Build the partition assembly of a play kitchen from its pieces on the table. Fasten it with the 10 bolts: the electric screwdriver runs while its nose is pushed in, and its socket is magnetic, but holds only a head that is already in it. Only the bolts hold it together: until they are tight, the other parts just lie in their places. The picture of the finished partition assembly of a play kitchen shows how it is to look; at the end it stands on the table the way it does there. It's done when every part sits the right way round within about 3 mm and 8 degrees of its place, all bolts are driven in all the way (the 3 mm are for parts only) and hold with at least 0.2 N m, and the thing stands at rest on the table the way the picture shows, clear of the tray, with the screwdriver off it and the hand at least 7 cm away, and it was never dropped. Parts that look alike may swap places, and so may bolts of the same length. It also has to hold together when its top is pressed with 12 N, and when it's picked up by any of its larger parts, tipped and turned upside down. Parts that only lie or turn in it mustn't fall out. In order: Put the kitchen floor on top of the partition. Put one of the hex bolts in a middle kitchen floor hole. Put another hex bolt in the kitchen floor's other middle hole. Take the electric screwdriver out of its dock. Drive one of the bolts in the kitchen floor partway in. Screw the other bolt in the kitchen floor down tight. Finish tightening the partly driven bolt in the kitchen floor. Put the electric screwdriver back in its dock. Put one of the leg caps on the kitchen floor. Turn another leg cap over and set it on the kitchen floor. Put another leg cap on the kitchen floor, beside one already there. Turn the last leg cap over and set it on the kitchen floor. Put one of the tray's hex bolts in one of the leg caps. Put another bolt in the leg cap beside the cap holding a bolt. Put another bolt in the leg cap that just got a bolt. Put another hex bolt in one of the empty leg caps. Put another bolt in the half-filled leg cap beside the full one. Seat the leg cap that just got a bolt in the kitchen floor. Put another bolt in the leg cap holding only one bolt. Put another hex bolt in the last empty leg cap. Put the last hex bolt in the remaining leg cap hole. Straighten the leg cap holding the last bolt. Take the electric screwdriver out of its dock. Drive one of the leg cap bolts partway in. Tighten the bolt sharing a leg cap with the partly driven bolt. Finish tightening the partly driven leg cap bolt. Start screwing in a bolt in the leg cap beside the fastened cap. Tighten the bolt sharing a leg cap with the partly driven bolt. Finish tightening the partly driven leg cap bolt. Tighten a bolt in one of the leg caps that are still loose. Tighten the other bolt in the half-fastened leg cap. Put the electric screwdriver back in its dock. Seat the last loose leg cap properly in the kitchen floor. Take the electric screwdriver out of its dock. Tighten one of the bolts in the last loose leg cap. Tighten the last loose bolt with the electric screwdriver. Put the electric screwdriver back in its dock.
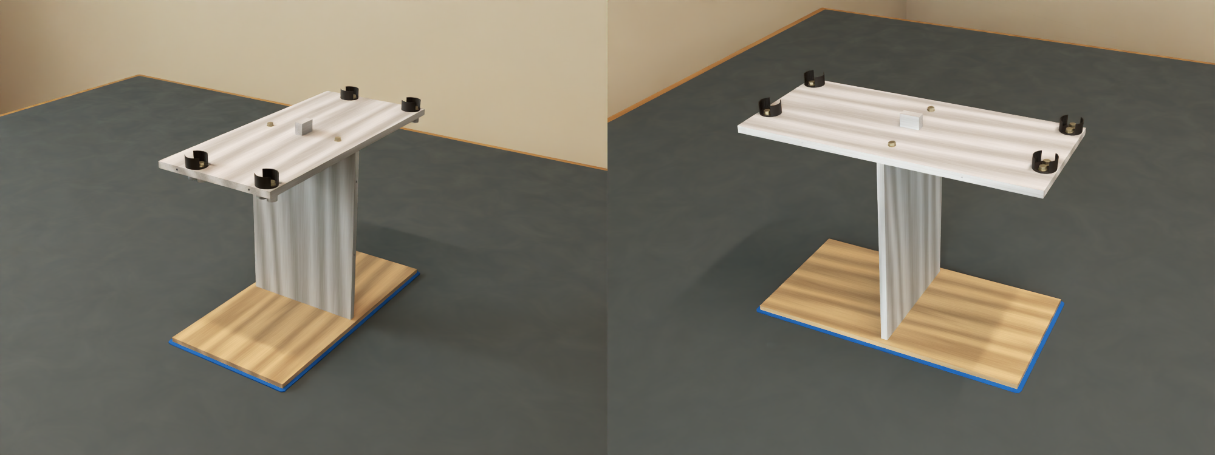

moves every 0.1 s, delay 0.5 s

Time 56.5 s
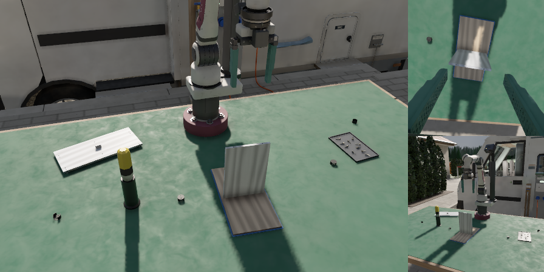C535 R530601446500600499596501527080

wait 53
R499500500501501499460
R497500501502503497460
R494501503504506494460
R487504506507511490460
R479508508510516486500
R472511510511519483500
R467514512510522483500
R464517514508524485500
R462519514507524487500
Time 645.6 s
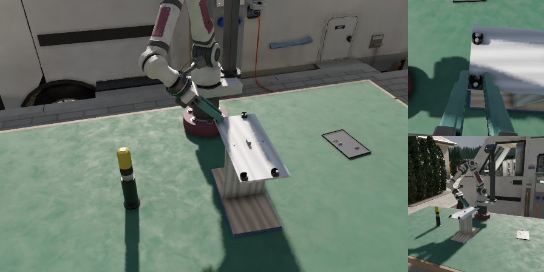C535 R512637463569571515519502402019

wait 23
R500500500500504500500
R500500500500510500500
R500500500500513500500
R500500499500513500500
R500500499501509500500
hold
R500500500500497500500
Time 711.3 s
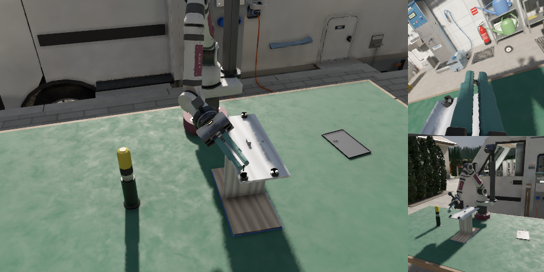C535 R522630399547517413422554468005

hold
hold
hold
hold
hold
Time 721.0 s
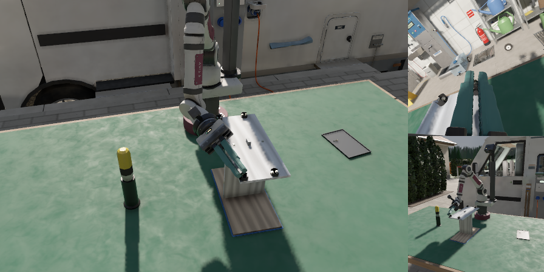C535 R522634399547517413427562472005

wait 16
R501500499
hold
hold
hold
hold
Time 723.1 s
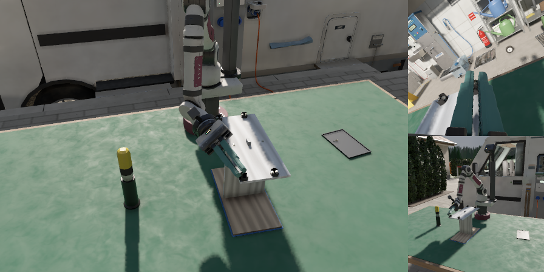C535 R521634399547515413427562471005

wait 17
R500501500
hold
hold
hold
hold
hold
hold
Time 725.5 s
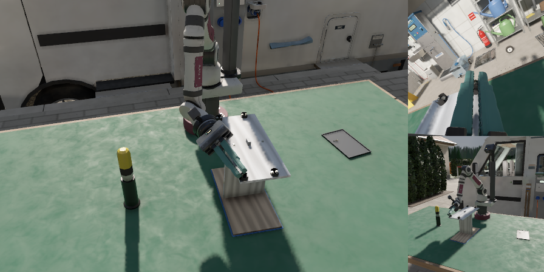C535 R522634399547515413427562471005

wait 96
R500501500
hold
hold
hold
hold
hold
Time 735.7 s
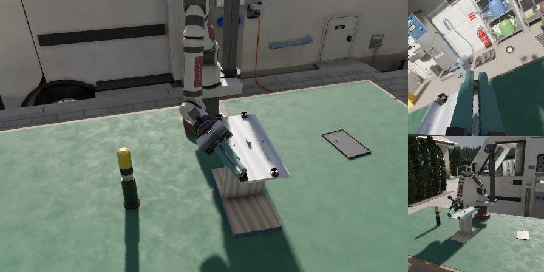C535 R522634399547515413427562471005

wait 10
R500500500500500500514
R500500500500500500505
hold
hold
hold
hold
hold
hold
hold
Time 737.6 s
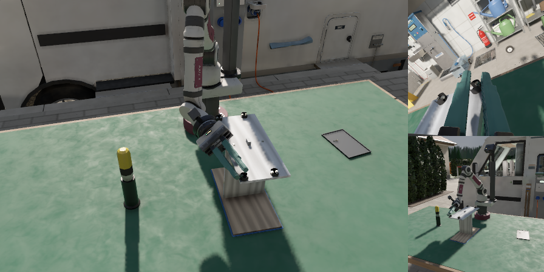C535 R522634399547515413427562471013

hold
hold
hold
hold
hold
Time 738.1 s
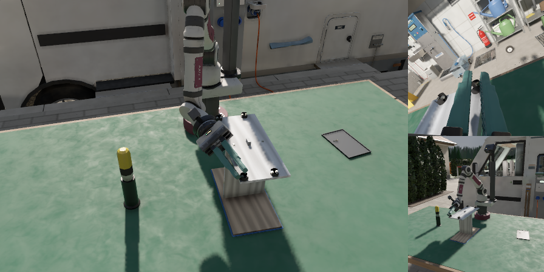C535 R522634399547515413427562471010

hold
hold
hold
hold
hold
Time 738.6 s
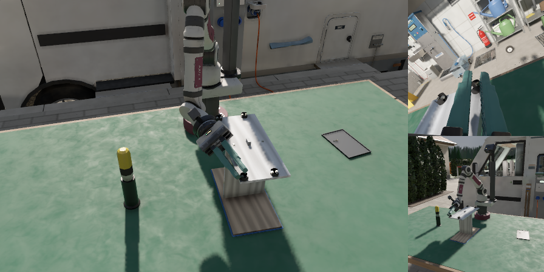C535 R522634399547515413427562471010

hold
hold
hold
hold
hold
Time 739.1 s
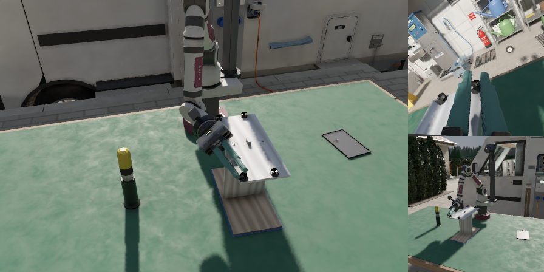C535 R522634399547515413427562471010

hold
hold
hold
hold
hold
hold
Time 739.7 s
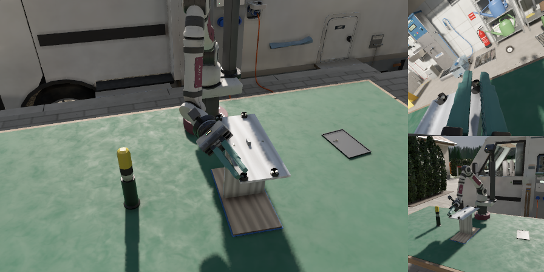C535 R522634399547515413427562471010

hold
hold
hold
hold
hold
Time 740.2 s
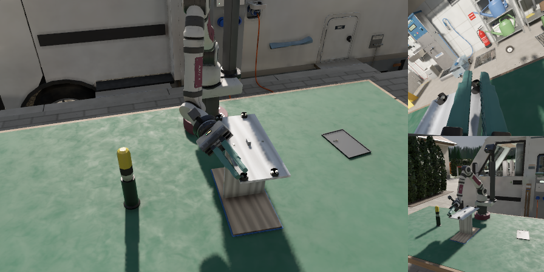C535 R522634399547515413427562471010

hold
hold
hold
hold
hold
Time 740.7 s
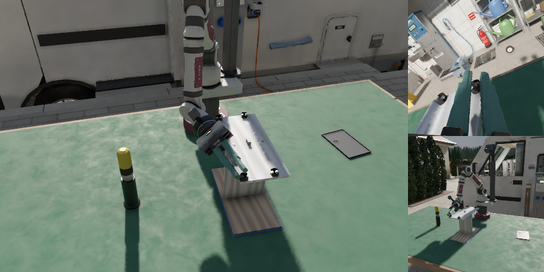C535 R522634399547515413427562471010

hold
hold
hold
hold
hold
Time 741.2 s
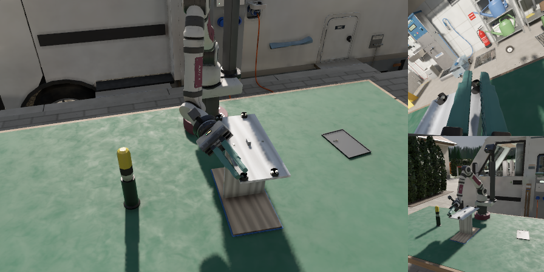C535 R522634399547515413427562471010

hold
hold
hold
hold
hold
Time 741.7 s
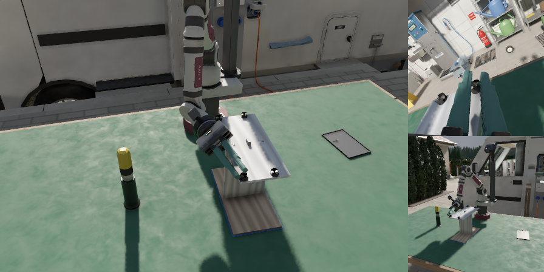C535 R522634399547515413427562471010

hold
hold
hold
hold
hold
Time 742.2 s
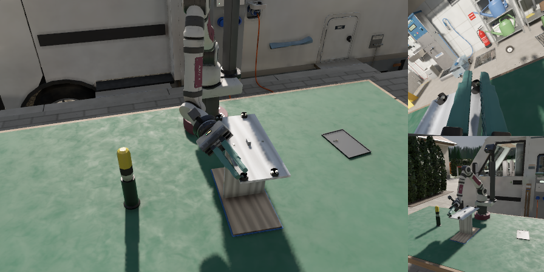C535 R522634399547515413427562471010

hold
hold
hold
hold
hold
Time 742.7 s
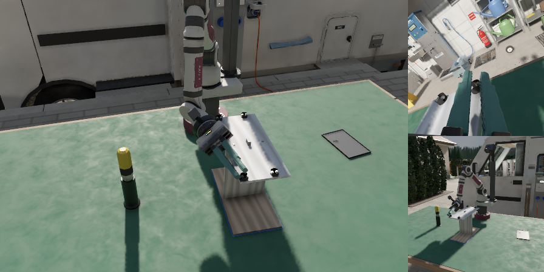C535 R522634399547515413427562471010

R500499500
R500498500
R500496501
R499492503500499500500
R500489505501496500500
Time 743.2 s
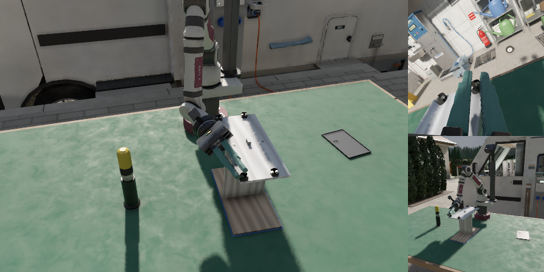C535 R522634399547515413427562471010

R504488509504491502500
R510487514506485503500
R517490521508478505500
R524494528510473507500
R530497535511469510500
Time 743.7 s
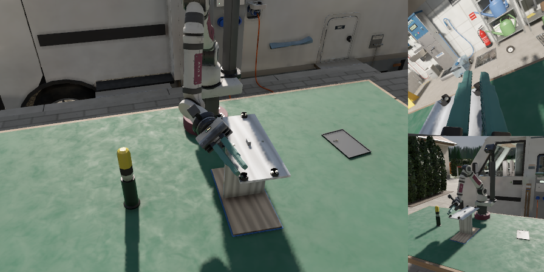C535 R522631400549515414428562470010

R534499539511468512500
R536503540510468513500
R538507540508468515500
R540509540506469516500
R541510538505470516500
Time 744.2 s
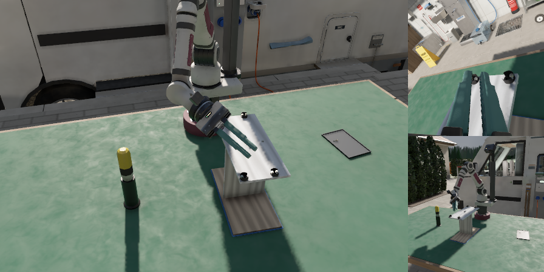C535 R530627411573531439435561454010

R541512536503472516500
R540514535501474515500
R539517534499476514500
R537519533498478513500
R536520532497480513500
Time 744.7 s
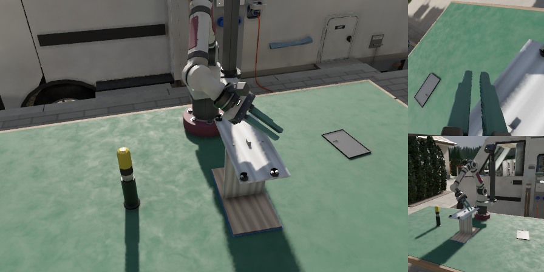C535 R552630434579561495454553428010

R535520532496481512500
R535522533496483511500
R535523533496485510500
R535523534495486509500
R534523534495487508500
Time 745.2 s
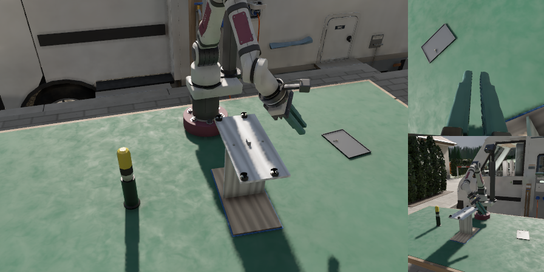C535 R570639450558579520473542413010

R533524533495488508500
R533524533494489508500
R532524534493490508500
R531523534493491507500
R531524535493492507500
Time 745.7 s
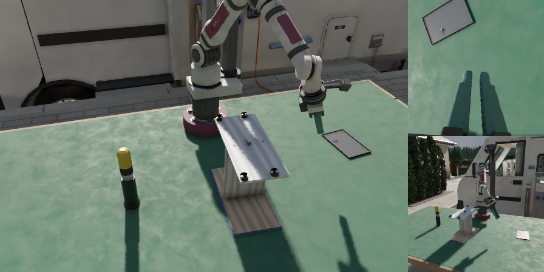C535 R588650467533591526492530405010

R531525535492492506500
R529524535491493506500
R526523533491494506500
R521524527492495505500
R516525519494496504500
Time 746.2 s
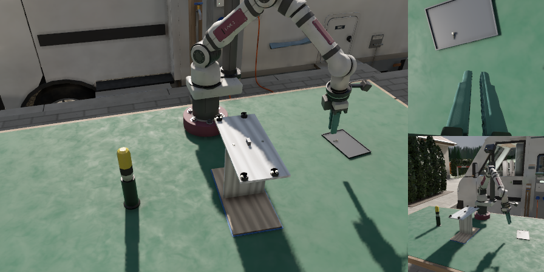C535 R607664486512598517508516402010

R509524512496498502500
R504521506498499500500
R501515503
R500509502
R500504501500500500500
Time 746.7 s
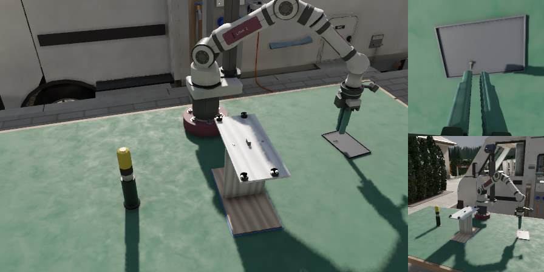C535 R619677501500600503517503402010

hold
hold
hold
hold
hold
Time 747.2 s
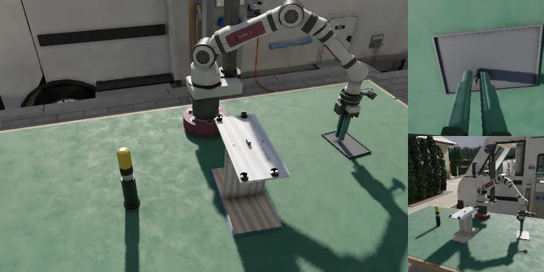C535 R620684502499600501518501402010

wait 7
R500502500
R500506500
R500507501
R500505501
R500503500
hold
hold
hold
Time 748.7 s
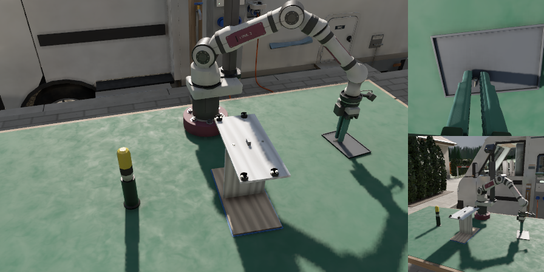C535 R620686503499600501518501402010

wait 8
R500500500500500500489
hold
hold
hold
hold
hold
hold
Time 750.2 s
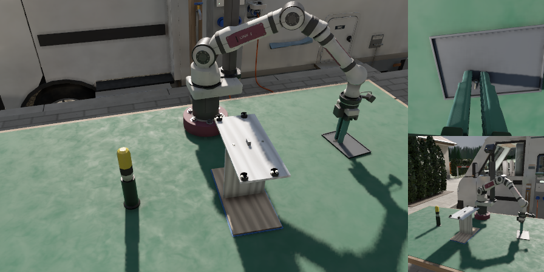C535 R620686503499600501518501402006

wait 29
R500499500
R501497500
R500493499
R498487498
R494481495500499501500
R487475489
R482471482501498501500
R475470475502498502500
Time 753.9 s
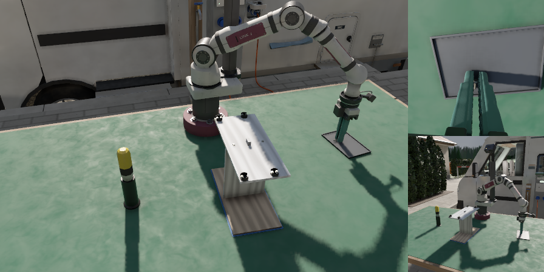C535 R620685503499600501518501402006

R471471471502499502500
R469472469502499502500
R469473469503499502500
R468473469503499502500
R467473469504499502500
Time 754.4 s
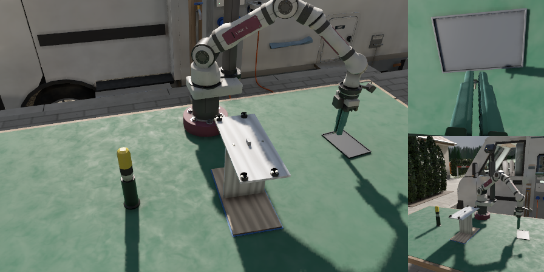C535 R613671495499600502520502402006

R466473468504500501500
R467473467505501501500
R467474468506501500500
R467476468506501499500
R467478467506501498500
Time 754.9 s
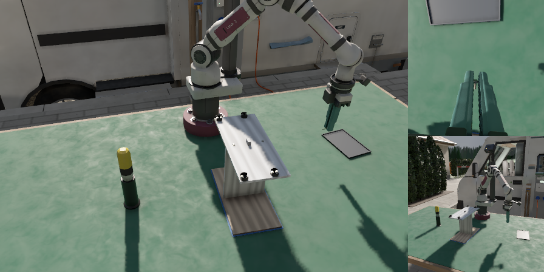C535 R598658480498600507522507403006

R468479466507502496500
R468481466508503495500
R468482466509503493500
R468483466509503491500
R468484466508504488500
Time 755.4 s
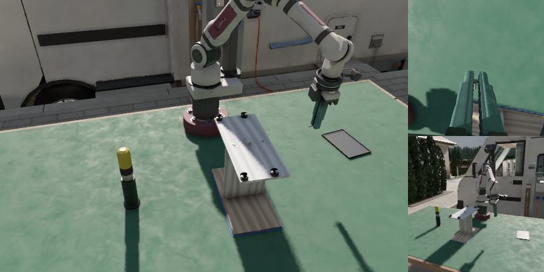C535 R580644463500598517521517404006

R468485466508506486500
R468487465507507483500
R468489464506508480500
R467491463504509477500
R466493462501510474500
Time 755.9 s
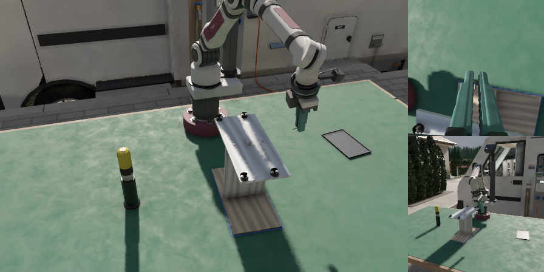C535 R563634445516593532519529406006

R467494462499512472500
R468495462496514471500
R470497463493515470500
R473499466490515470500
R476502470489516471500
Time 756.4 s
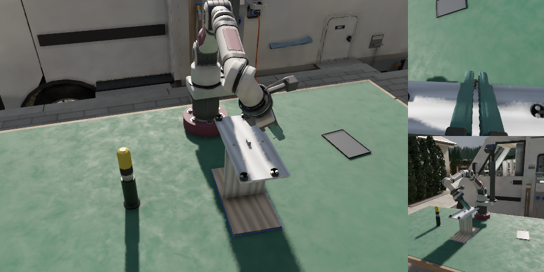C535 R544627424556574537517533407006

R481506477489514476500
R486510484491511483500
R492513491494508489500
R496514496497505494500
R499512499
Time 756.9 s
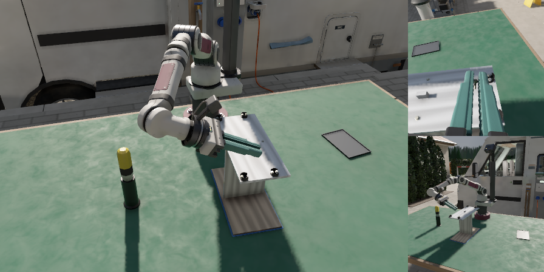C535 R530626406593535510506514401006

R500508500
R501504499
R500503499
hold
hold
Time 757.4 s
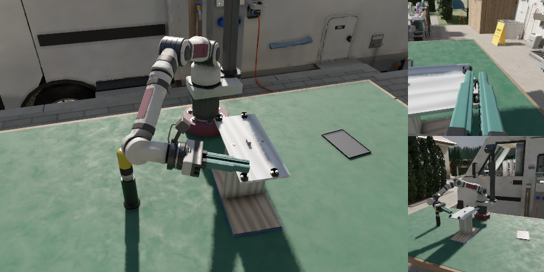C535 R526632401598517496495504400006

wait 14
R499501501500500499500
R499501501500500498500
hold
hold
hold
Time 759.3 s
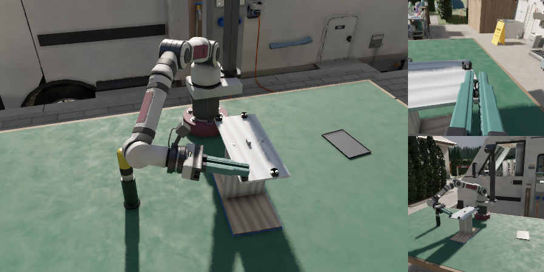C535 R526633401598517496495504400006

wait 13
R500500499
hold
hold
hold
hold
hold
